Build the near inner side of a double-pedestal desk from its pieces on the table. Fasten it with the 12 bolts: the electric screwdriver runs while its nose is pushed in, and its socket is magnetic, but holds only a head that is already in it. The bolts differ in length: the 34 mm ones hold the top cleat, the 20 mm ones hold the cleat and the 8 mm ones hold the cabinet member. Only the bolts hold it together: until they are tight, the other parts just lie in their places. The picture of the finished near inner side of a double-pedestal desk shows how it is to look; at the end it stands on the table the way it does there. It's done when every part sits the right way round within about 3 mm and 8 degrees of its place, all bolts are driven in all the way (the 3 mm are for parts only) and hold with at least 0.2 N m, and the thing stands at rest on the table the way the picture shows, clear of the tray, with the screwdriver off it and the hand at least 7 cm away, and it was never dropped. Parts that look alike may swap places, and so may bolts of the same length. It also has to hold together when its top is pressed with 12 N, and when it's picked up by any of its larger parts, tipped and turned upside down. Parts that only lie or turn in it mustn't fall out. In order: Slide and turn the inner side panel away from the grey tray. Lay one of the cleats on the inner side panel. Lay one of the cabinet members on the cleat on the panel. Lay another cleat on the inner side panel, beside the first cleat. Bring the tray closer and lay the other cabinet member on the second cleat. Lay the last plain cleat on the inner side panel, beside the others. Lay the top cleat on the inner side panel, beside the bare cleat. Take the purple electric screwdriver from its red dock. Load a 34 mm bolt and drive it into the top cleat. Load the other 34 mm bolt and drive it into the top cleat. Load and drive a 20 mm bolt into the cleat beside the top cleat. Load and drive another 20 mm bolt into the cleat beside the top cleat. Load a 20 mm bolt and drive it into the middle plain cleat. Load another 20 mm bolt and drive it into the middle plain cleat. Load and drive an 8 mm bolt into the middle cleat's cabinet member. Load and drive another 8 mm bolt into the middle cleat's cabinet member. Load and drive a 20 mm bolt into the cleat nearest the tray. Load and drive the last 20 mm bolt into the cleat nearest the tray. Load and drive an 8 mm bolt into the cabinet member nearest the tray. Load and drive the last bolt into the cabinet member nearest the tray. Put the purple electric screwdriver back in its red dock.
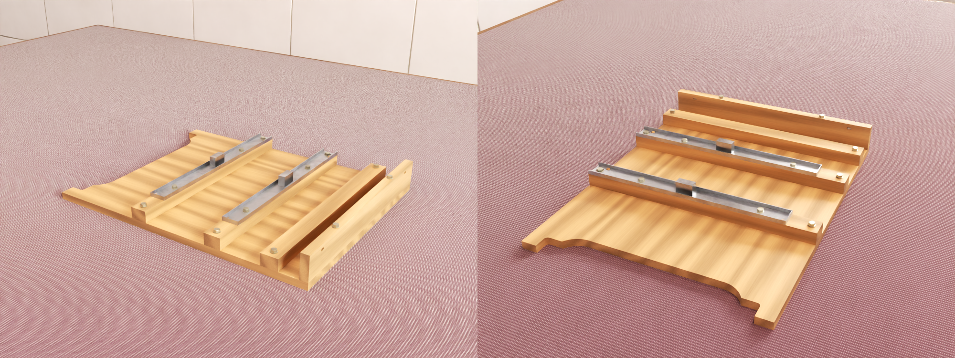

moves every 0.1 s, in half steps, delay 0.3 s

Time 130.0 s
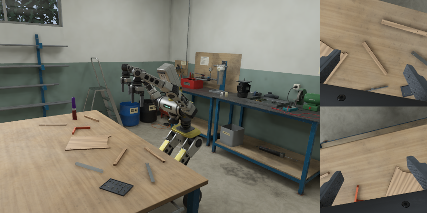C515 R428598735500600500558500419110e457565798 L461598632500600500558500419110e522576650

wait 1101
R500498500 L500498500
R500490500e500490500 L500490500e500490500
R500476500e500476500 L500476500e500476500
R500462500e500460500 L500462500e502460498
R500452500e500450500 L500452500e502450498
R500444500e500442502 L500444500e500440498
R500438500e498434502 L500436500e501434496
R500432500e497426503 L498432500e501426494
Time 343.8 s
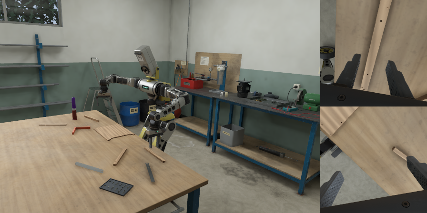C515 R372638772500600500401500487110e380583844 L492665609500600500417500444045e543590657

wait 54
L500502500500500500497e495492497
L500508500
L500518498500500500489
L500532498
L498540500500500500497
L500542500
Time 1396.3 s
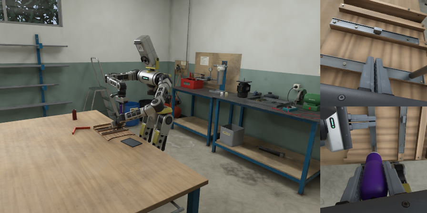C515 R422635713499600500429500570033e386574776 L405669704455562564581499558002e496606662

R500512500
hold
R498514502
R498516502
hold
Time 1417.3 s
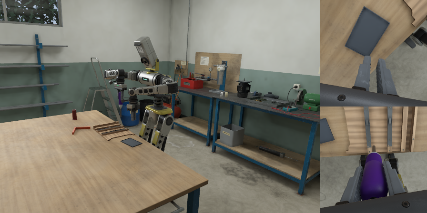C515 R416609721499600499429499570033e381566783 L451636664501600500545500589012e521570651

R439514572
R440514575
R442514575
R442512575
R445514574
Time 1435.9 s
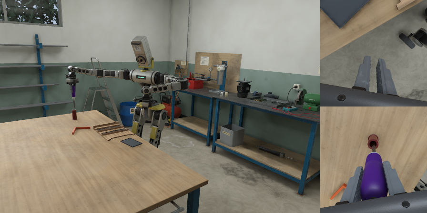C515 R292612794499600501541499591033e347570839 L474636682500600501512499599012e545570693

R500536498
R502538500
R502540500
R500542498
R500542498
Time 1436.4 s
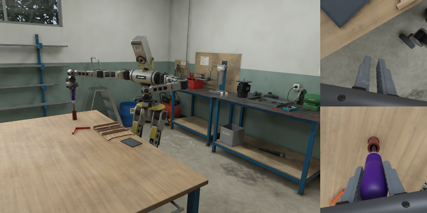C515 R291621793499600501541499591033e347572839 L474636682500600501512499599012e545570693

R502540500
R502534500
R502526498
R500518498
R500508498
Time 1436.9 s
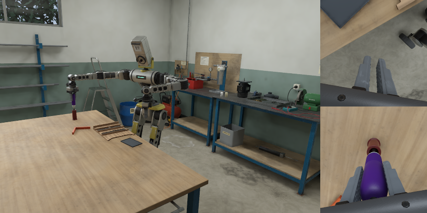C515 R292634793499600501541499591033e348576839 L474636682500600501512499599012e545570693

R500502500
hold
hold
hold
hold
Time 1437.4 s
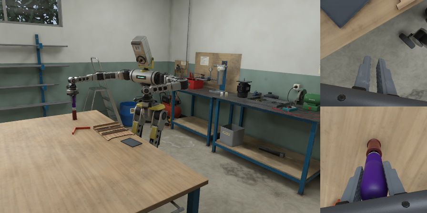C515 R292637793499600501541499591033e348577839 L474636682500600501512499599012e545570693

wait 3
R500500500
R500506500
R500508500
R500508500
R500506500
R502506500
R500508500
R500510500
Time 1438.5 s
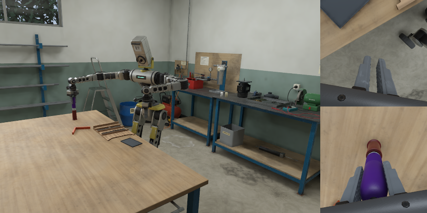C515 R292640793499600501541499591033e348578838 L474636682500600501512499599012e545570693

R500498500
hold
hold
hold
hold
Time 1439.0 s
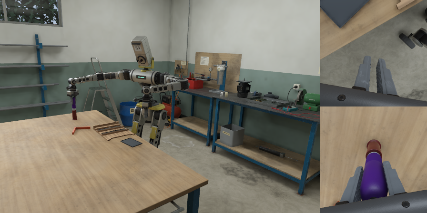C515 R292640793499600501541499591033e348578838 L474636682500600501512499599012e545570693

hold
hold
hold
hold
R500500498500500500539
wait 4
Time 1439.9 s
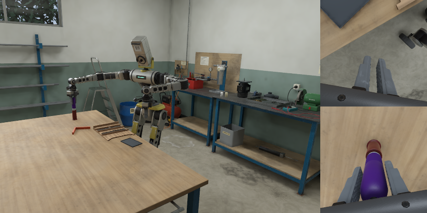C515 R292640793499600501541499591070e348578838 L474636682500600501512499599012e545570693

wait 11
R500498500
R500492502
R500482502
R502472500
R502462500
R502452500
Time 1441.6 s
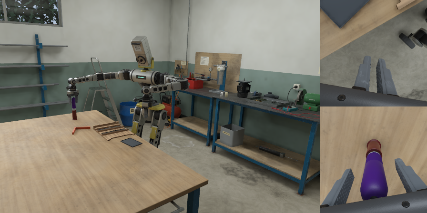C515 R292639793499600501541499591072e348577839 L474636682500600501512499599012e545570693

R502442500
R502440502
R505442505
R510450512
R517456524
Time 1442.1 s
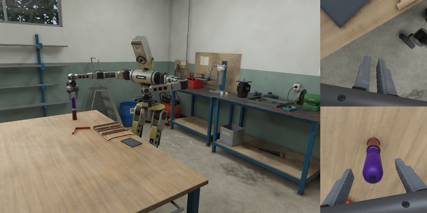C515 R292628793499600501541499591072e348574840 L474636682500600501512499599012e545570693

R525464534
R530470541
R532476548
R532482550
R529486545
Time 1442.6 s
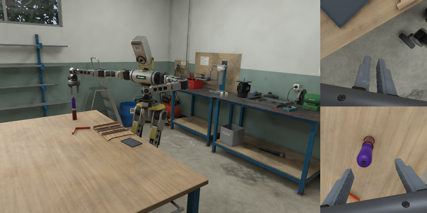C515 R296615798499600501541499591072e349571846 L474636682500600501512499599012e545570693

R523490534
R518494522
R511496513
R505498507500500500500
hold
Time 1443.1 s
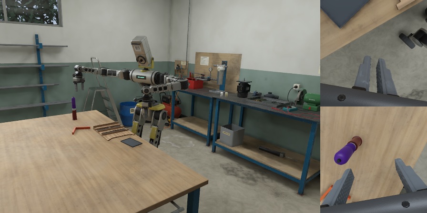C515 R304610810499600501541499591072e355568860 L474636682500600501512499599012e545570693

hold
hold
hold
hold
hold
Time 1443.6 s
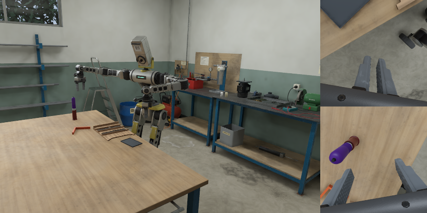C515 R305610812499600501541500591072e356568861 L474636682500600501512499599012e545570693

hold
hold
hold
hold
hold
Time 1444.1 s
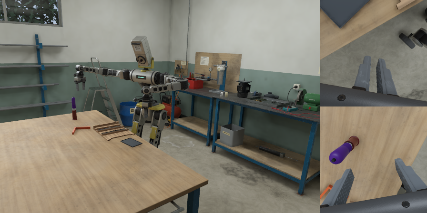C515 R305610812499600501541499591072e356568861 L474636682500600501512499599012e545570693

done
